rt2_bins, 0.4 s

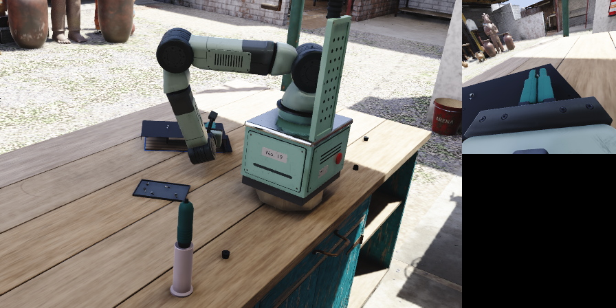R 379 -111 838, 50 -87 -2, -87 -50 -1, 6. Camera -594 1245 1478, 50 -77 -40, -82 -57 8

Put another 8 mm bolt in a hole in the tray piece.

0 128 128 125 128 128 128 255
